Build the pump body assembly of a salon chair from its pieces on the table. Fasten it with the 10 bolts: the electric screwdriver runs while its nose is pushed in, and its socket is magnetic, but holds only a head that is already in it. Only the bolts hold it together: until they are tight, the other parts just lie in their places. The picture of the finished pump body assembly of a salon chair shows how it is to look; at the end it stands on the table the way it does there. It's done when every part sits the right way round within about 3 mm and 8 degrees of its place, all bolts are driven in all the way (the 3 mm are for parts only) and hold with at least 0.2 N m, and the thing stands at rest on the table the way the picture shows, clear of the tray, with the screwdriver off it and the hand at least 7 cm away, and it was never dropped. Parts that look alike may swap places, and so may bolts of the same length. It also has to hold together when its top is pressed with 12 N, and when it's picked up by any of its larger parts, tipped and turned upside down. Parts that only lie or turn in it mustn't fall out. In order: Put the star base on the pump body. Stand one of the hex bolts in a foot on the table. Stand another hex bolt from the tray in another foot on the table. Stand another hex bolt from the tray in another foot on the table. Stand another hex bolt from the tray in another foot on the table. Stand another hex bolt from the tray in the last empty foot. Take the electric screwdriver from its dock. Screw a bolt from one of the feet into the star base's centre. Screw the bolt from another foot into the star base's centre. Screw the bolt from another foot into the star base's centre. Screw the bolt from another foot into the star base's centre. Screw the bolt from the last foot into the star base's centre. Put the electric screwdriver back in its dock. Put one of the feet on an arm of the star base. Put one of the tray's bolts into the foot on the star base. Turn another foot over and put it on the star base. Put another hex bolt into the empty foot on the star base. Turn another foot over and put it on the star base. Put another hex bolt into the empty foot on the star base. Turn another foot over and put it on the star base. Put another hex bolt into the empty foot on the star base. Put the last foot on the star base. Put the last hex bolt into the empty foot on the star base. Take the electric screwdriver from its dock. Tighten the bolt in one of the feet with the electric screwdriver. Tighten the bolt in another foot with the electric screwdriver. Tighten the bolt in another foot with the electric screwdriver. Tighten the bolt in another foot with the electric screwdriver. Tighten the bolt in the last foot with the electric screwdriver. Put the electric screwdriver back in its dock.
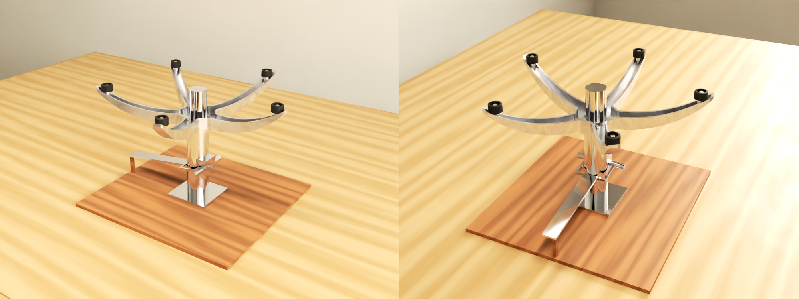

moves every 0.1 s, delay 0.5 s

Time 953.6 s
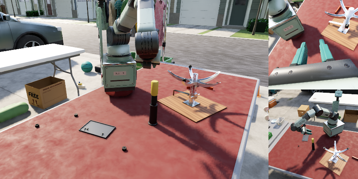C523 R516556459514554583598505480036e507489484

R488506477501520498500
R489506478501519497500
R489506478501519497500
R488507477501520497500
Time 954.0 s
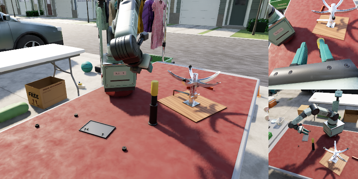C523 R512559450538553576589501454036e494491479

R488508476501520497500
R488508476501519497500
R487508477501519497500
R487508477501519497500
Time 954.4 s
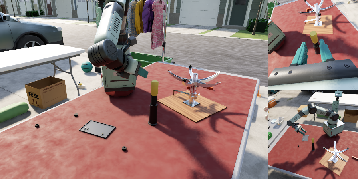C523 R508561441560550563573500432036e482493475

R486510477502520496500
R486511476502520496500
R486513476501519496500
R487516477501518496500
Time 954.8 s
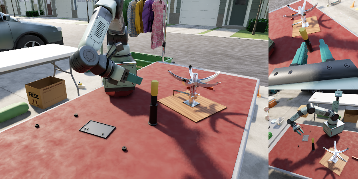C523 R503564431577546545551498414036e475496473

R487523478501517496500
R490531482501515497500
R492540486501511498500
R495547491500507498500
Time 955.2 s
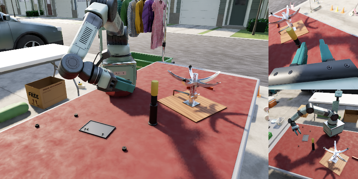C523 R498568421589541523525499403036e468499472

R497551496500504499500
R499552499
R500552501
R499546501
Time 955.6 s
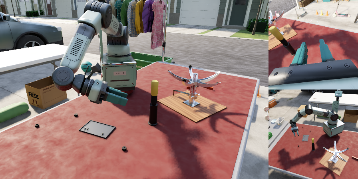C523 R493579413593536503503500400036e462505470

R499526500
hold
hold
hold
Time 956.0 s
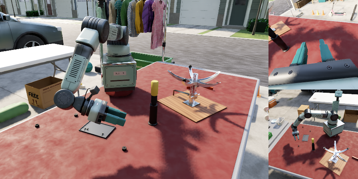C523 R492600411594534498498500400036e459520466

hold
R500504500
R500519500
R500531500
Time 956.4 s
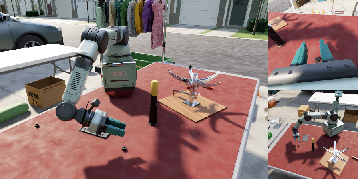C523 R492610411594534498498500400036e457531465

R501531500
R501523500
R500515500
R500509500
R500504500
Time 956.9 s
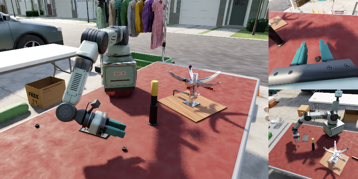C523 R492613411594535498498500400036e457534465

hold
hold
hold
hold
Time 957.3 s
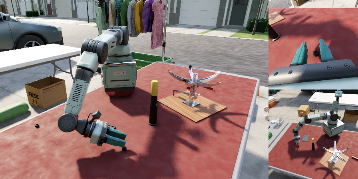C523 R492623411594534498498500400036e456544465

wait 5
R500500500500500500491
R500502500
R500504499
R500507499
R500508500
R500509501
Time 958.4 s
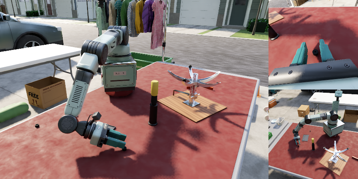C523 R492624411594535498498500400036e456545465

R500508500
R500507500
R500507500
R500505500
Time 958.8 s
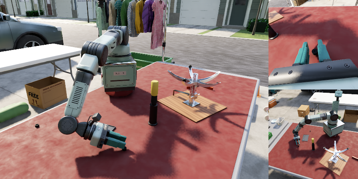C523 R492625411594535498498500400027e456547465

hold
R500501500
hold
hold
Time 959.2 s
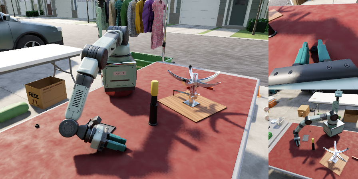C523 R492629411594535498498500400027e456550466

hold
hold
hold
hold
hold
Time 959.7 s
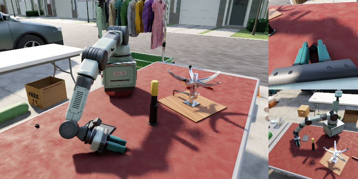C523 R492630411594535498498500400027e456552466

R500500500500500500496
hold
hold
R500500500500500500496
hold
R500500500500500500496
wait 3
R500500500500500500496
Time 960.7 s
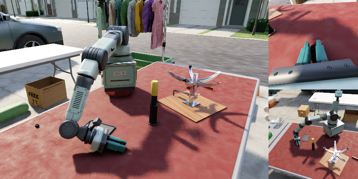C523 R492630411594535498498500400019e456552466

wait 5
R500499500500500502500
R500497500500500504500
R501496500500500507500
R501497500500500511500
R501498500501499514500
R501498500501499516500
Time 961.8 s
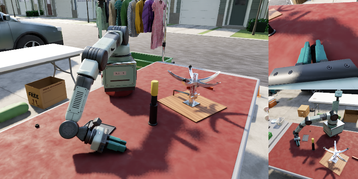C523 R492630411594535498498500400017e456552466

R501499500501500518500e528469497
R501499500500500519500
R501500499501500519500
R501500500501500518500
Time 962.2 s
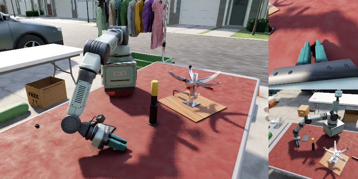C523 R492629411589546498498500400017e459544465

R501500500501500518500
R501500501500500519500
R501501501501500519500
R502501500501500519500
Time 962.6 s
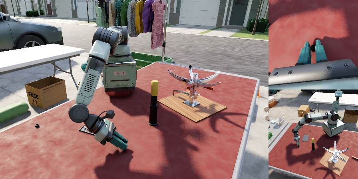C523 R492628411575567499498500400017e469532463

R501501500501500519500
R501501500500500519500
R500502500500500519500
R500502500501500518500
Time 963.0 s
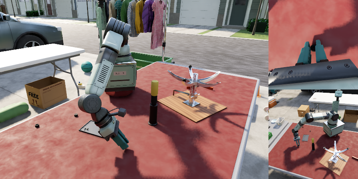C523 R493629411555584499498500400017e481523465

R500502500501500519500
R500502500501500519500
R501502500501500519500
R500502500501500518500
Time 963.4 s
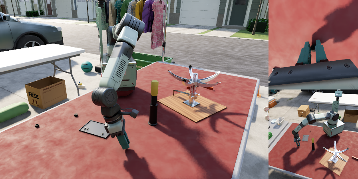C523 R493629411531595499498500400017e496519468

R500503500500500518500
R499503500500500517500
R500503500500499514500
R500503500500500511500
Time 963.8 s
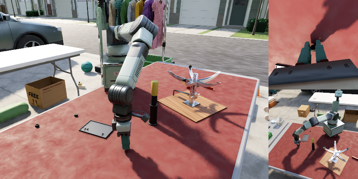C523 R493630411505600500498500400017e510521472

R500502500500500508500
R500501500
R500501499500500501500
hold
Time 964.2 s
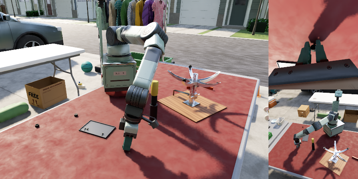C523 R493631411480598500498500400017e522529477

hold
hold
hold
hold
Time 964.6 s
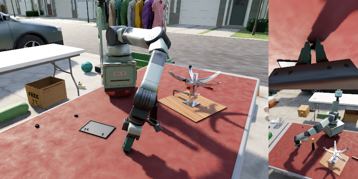C523 R493631411471596500498500400017e527534479

R500501500
R500503500
R500504500
hold
R500500500
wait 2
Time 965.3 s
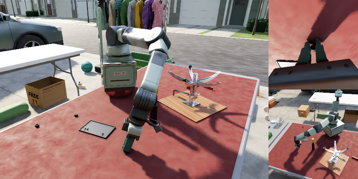C523 R493632411471596500498500400017e527534479

hold
hold
hold
hold
hold
R500500500500500500514
R500500500500500500507
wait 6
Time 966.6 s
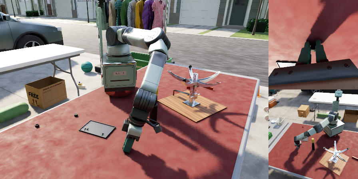C523 R493632411471596500498500400021e527534479

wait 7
R500500500500500499500
R501498500500500497500
R501497500500500493500
R501497500500500488500
R500498500500500484500
R500498500499500482500
R500498500499500481500
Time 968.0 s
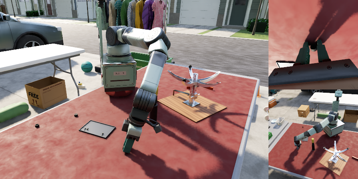C523 R493632411472596500498500400024e526534479

R500498500499500480500
R500499500500500480500
R500499500500500480500
R500499500499500480500
